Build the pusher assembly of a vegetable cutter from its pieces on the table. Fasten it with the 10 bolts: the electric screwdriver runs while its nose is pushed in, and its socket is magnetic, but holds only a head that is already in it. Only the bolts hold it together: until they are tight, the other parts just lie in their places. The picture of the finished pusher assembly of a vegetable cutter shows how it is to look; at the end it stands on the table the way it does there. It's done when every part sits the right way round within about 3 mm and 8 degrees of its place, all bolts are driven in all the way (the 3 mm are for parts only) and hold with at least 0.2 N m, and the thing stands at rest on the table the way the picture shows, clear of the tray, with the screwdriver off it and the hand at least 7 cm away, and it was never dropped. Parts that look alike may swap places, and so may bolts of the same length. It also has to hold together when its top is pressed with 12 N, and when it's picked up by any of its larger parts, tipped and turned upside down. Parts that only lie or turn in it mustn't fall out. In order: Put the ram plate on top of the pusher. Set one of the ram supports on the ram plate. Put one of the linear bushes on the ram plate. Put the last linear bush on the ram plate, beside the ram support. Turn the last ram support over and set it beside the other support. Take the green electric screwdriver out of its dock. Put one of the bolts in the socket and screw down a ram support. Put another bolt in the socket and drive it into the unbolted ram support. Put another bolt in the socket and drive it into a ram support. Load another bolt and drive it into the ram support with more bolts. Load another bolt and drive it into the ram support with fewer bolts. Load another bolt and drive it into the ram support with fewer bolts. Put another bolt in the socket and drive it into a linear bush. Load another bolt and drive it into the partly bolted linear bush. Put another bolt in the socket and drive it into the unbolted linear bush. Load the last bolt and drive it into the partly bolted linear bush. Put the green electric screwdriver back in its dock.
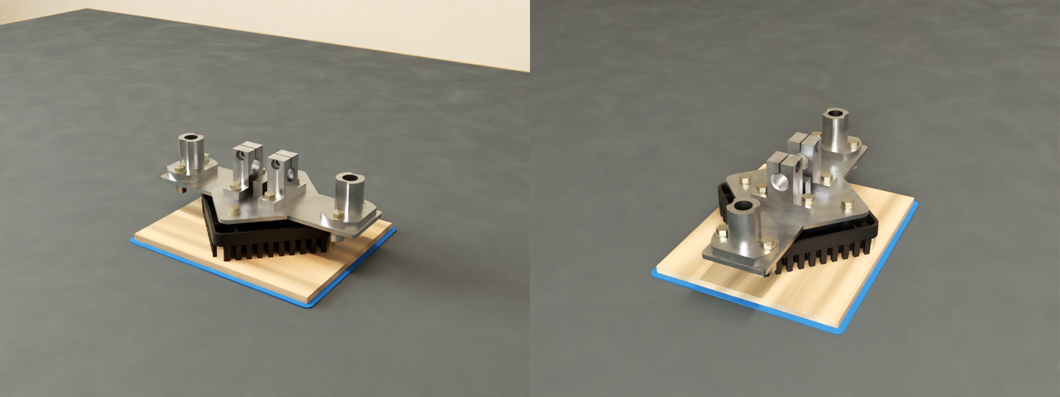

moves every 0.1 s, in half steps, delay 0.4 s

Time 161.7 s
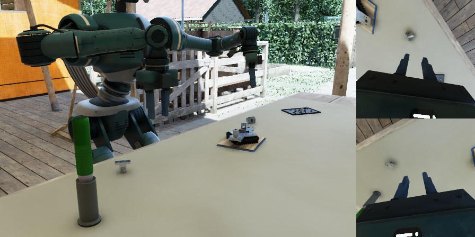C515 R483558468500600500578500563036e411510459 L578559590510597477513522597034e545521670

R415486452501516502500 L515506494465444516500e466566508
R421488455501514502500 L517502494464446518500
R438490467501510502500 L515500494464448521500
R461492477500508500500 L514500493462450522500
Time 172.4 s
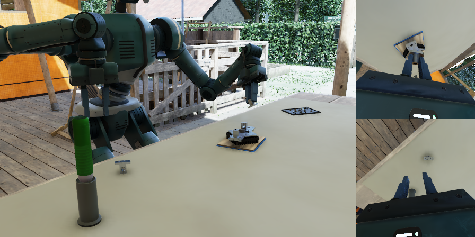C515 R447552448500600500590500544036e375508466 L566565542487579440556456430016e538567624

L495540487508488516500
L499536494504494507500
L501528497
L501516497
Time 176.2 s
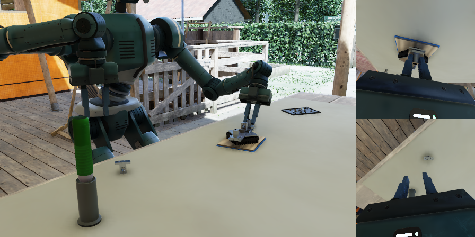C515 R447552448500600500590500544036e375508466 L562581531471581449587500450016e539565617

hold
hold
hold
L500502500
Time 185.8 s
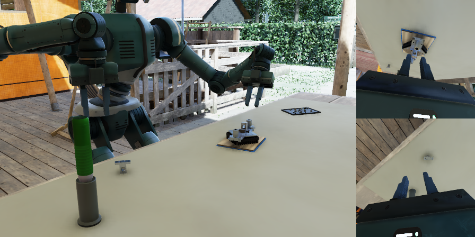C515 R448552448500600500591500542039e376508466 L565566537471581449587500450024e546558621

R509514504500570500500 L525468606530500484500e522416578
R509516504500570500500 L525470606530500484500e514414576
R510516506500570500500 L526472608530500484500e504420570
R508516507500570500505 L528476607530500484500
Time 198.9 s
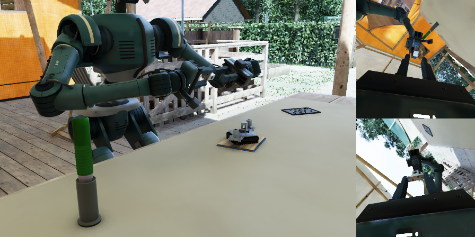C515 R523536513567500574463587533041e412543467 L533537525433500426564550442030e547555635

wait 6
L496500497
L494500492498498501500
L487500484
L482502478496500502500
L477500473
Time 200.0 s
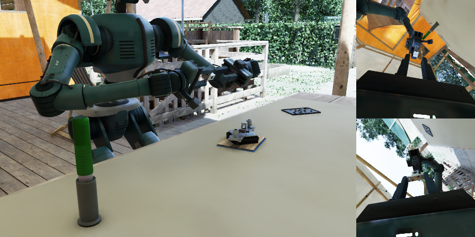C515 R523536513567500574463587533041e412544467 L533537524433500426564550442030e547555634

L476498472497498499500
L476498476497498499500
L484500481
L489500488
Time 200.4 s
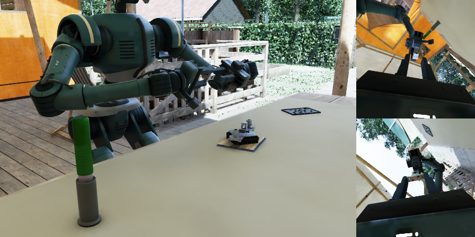C515 R523536513567500574463587533041e412544467 L530537521433498426564549441030e546556632

L494500492
hold
hold
L500500500500500500470
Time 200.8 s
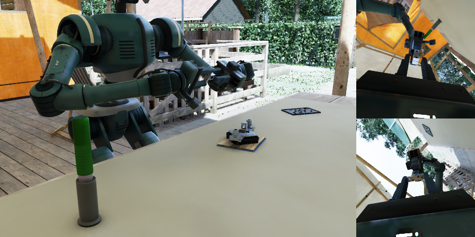C515 R523536513567500574463587533041e412544467 L525537516434497425565548441030e546558628

hold
hold
hold
hold
hold
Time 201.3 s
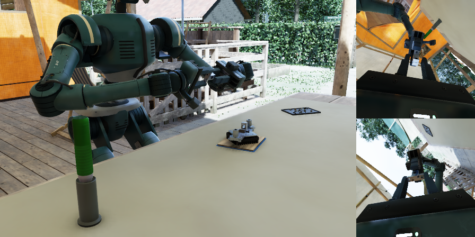C515 R523536513567500574463587533041e412544467 L525537515434497425565548441029e546558627

hold
hold
L500500500500500500500
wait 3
R500500500500500500514
R500500500500500500513
hold
hold
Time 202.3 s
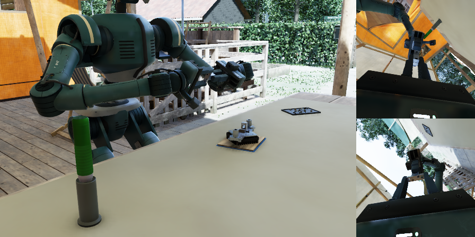C515 R523536513567500574463587533041e412544467 L525537515434497425565549441014e546558627

R499500498
R495500496
R491502487
R480502474500498500500
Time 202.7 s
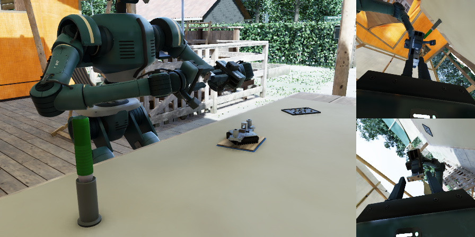C515 R523536513567500574463587533054e412544467 L525537515434497425565549441014e546558627

R467502463
R458500454
R455498451
R459498456
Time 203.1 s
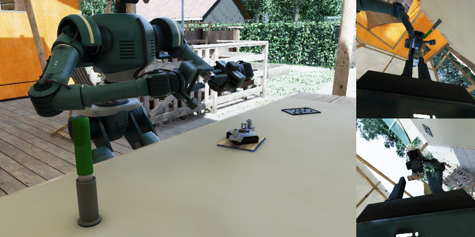C515 R522536511567500574463587533054e411543467 L525537515434497425565549441014e546558627

R467500463
R477500473
R486500485
R495500494
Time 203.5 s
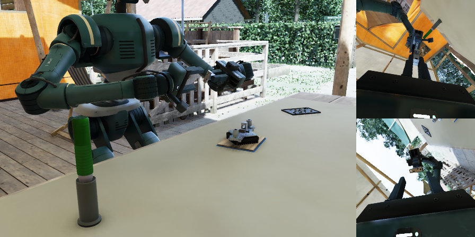C515 R513536502567500574463587533054e403542466 L525537515434497425565549441014e546558627

hold
hold
R500500500
hold
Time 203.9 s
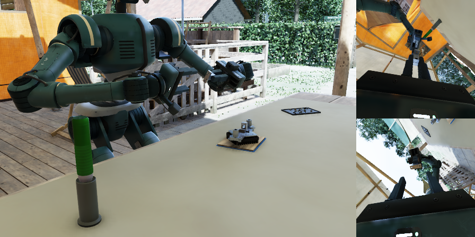C515 R508536497567500575463587533054e398540466 L525537515434497425565549441014e546558627

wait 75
R499502498 L500498500
R493504495496500505500 L500492500
R483508489489500510500 L500484500e502498495
R468510476480500517500 L500470500499500498500
R453516461473500525500 L497460499497500495500
R438518449464500534500 L499462498493500486500
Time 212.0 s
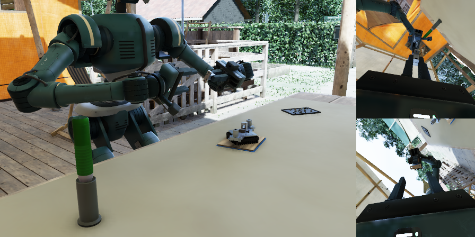C515 R508536496567501575463587533054e398540466 L525536515434497425565549441014e546558627

R426522444457500540500 L504474498489500474500
R421526437456500541500 L508492498482502460500
R416528433454500542500 L510506497476502449500
R416528428454500542500 L512516496475504443500
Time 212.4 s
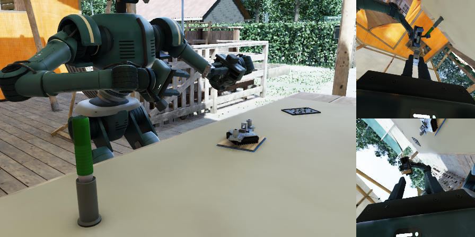C515 R501539490565523572450584519054e392533464 L525530515434498425566546441014e548556626

R417524430454498542500 L511520499474506441500
R416522433452498543500 L513522498473510439500
R415520436452500543500 L513522498473512439500e503496485
R415518436454500542500 L510522497473514439500
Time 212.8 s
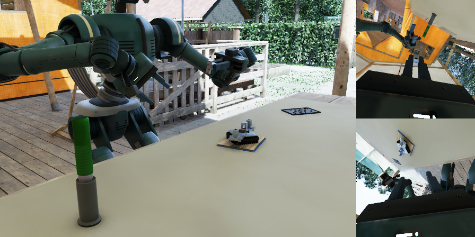C515 R483544476552563558427568493054e383520464 L526529515434508425575514435014e550553624

R417514435457498542500 L510522497474516441500
R422510441461498538500 L511522499476518440500
R431508450466500531500 L511522499476522440500
R450508465475500522500 L511520499474524441500
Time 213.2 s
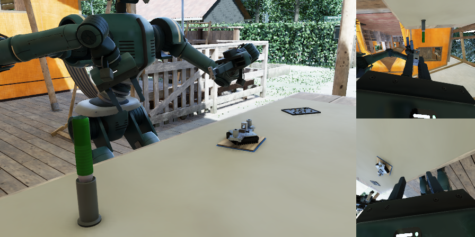C515 R465549462529591531410537475054e379514465 L529533514435523427566469431014e551551622

R470506477485498514500 L513520498475526443500
R488504490493498508500 L513520498478528444500
R498500496497500504500 L513522498478530444500
L511522499478532444500
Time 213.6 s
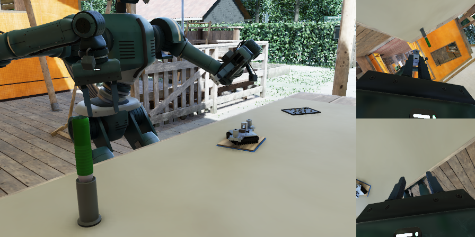C515 R450551450505600505405506469054e377512466 L531538514438538431534434433014e553549619

R500500500 L511520499479534446500
L511518499480536447500
L513518498481538449500
L513522498482542448500
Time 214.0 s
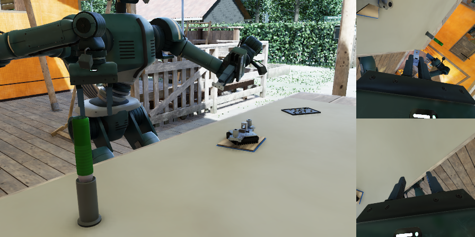C515 R447551448500600500405500469054e376512466 L534543514443552436488418444014e554546616

L513522498483544450500
L513522500484544452500
L513520500484546452500
L512520501487548453500
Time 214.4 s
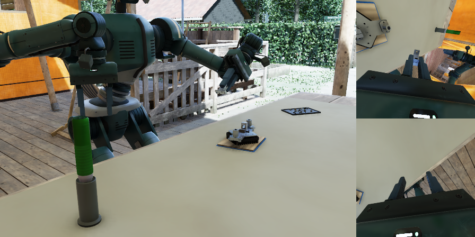C515 R447551448500600500405500469054e376512466 L536547513449564443445425465014e555543613

L512520501488550455500
L513520500489550456500
L513520500490552458500
L513518500492554462500
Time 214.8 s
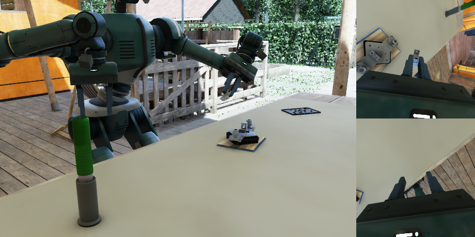C515 R447551448500600500405500469054e376512466 L539551513456575451414448497014e556540609

L513518500494556462500
L513518498494556462500
L513518498495558464500
L512516501496558466500
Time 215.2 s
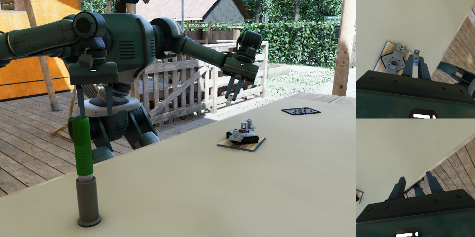C515 R447551448500600500405500469054e376512466 L542556513465585460409478534014e557536606

L513516500499560467500
L513516500501560470500
L513518500502562472500
L513518500504562473500
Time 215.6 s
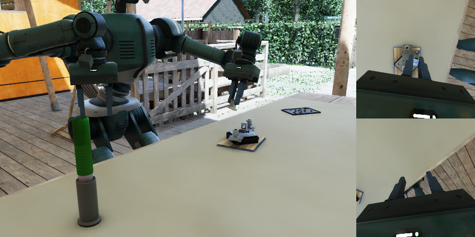C515 R447551448500600500405500469054e376512466 L545559513473592470429502570014e557533601

L512518501505562475500
L512516501506562477500
L514516502507562478500
L513516503511562481500
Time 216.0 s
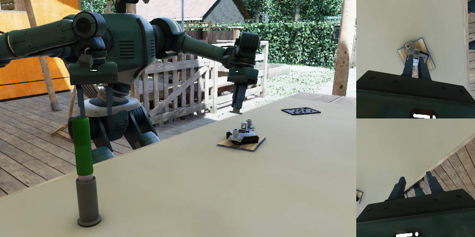C515 R447551448500600500405500469054e376512466 L548563513483597481468513594014e557529597

L513518503511560483500
L512524501509550486500
L509530500507538492500
L505536502504524495500
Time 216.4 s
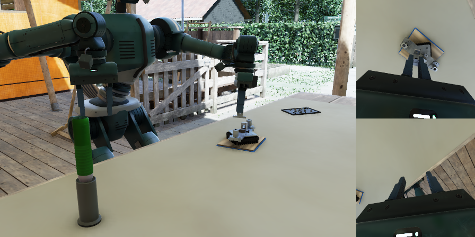C515 R447551448500600500405500469054e376512466 L550567513493599492515509598014e556526592

L503536501503512496500
L501528502
L501518502
L501510502
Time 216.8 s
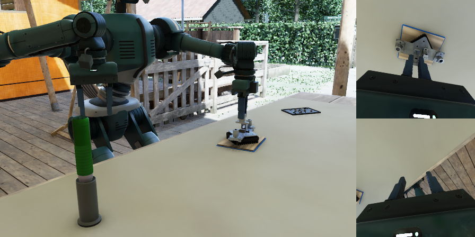C515 R447551448500600500405500469054e376512466 L552572514499600500547501588014e555525589

hold
hold
hold
hold
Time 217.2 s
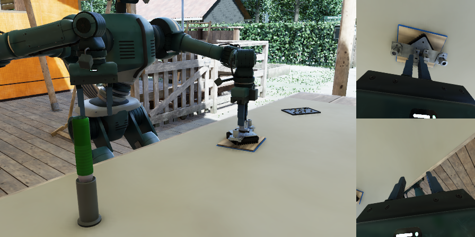C515 R447551448500600500405500469054e376512466 L553578514501600500550499587014e555527589

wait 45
L497502499
L495506498e495510498
L495510498
L497512499
L500510500
L502506499
L502506499
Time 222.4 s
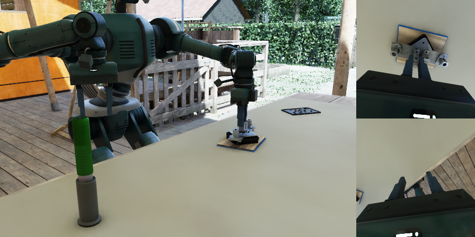C515 R447551448500600500405500469054e376512466 L552578514501600500550499587014e554528589

L501510497
L502512499
L502510499
L500500500
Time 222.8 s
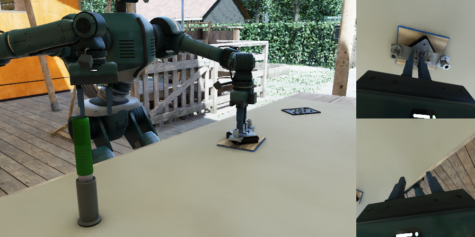C515 R447551448500600500405500469054e376512466 L552580514501600500550499587014e554529589

hold
hold
hold
hold
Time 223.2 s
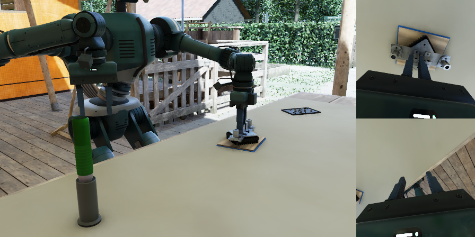C515 R447551448500600500405500469054e376512466 L552581513501600500550499587014e553529588

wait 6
L500498500
L500496500
hold
L501500502
L501502502
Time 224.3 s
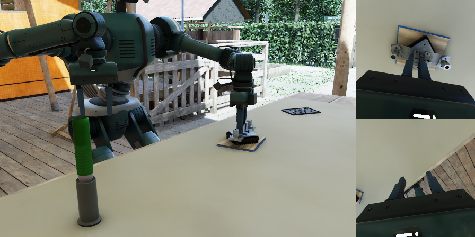C515 R447551448500600500405500469054e376512466 L552581514501600500550499587014e553529588

hold
hold
L500502500
L500504500
